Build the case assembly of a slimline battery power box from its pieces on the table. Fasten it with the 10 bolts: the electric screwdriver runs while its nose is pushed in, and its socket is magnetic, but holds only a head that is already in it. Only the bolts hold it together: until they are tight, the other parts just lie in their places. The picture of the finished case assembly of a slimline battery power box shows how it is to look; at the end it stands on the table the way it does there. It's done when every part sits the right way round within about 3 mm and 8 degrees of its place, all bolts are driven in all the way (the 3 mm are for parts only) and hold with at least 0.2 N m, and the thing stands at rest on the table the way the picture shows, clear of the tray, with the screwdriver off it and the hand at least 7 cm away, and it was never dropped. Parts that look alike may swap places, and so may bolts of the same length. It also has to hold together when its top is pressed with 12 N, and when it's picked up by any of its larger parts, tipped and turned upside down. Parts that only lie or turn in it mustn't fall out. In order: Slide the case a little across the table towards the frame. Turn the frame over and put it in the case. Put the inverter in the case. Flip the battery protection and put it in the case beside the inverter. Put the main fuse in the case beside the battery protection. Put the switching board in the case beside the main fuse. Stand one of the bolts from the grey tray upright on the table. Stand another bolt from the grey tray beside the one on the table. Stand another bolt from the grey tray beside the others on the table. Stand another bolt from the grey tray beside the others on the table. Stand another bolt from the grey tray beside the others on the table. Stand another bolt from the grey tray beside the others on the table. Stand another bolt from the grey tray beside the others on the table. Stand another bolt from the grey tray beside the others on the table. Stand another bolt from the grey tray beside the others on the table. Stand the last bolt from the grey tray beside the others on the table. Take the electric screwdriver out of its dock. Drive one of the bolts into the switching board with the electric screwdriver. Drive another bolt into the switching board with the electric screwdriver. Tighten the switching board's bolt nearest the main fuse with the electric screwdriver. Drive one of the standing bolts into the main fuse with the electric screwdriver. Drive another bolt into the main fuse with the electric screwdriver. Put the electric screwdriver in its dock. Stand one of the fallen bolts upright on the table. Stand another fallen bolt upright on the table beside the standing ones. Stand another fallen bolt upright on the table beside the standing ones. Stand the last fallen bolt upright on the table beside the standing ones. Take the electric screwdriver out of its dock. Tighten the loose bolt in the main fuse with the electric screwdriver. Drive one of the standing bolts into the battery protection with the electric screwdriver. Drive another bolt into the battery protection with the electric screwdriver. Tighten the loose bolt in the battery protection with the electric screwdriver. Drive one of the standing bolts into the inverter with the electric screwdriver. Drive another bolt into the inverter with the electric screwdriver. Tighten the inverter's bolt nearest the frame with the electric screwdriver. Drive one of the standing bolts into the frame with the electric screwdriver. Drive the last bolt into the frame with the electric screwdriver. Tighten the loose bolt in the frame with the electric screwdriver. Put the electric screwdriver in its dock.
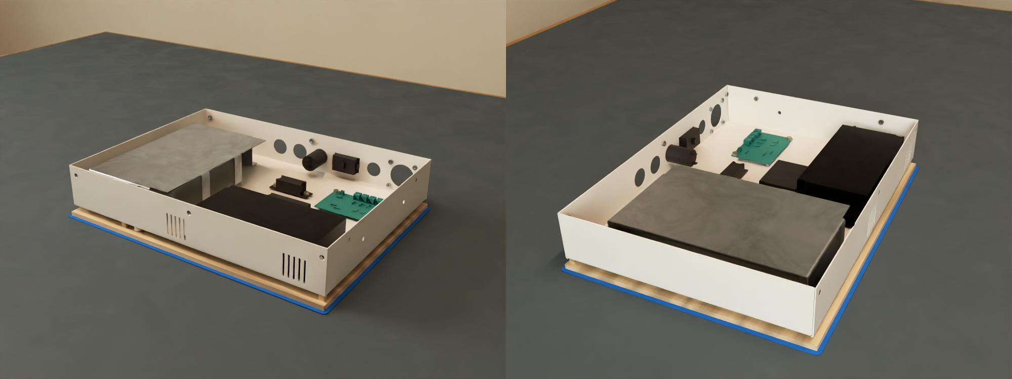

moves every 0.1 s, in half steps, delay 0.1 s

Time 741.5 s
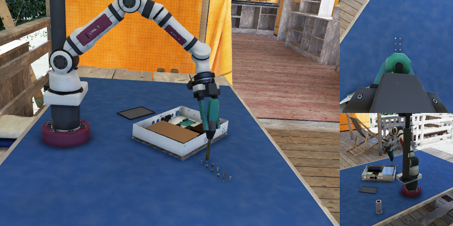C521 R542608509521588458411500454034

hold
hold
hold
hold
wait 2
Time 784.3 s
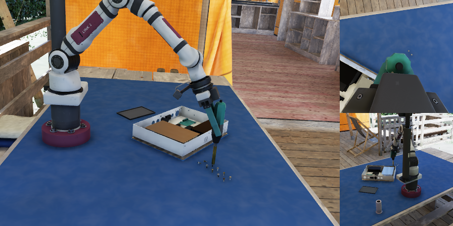C521 R548608502545589490477500403034

hold
hold
hold
hold
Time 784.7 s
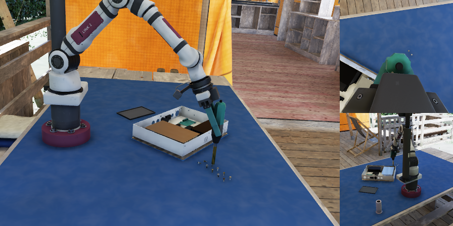C521 R548608502544589490477500403034

hold
R500500500
hold
hold
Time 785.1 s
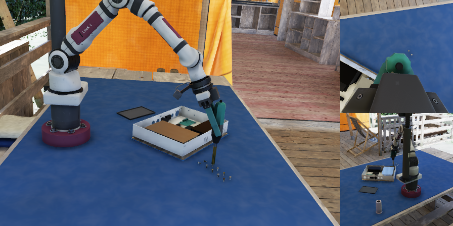C521 R548608502544589490477500403034

hold
hold
hold
R500498500
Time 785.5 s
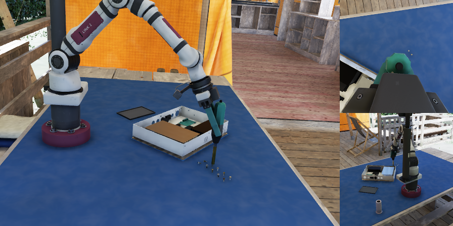C521 R548608502544589490477500403034

R500492500
R500484500
R500476500500496500500
R500474500
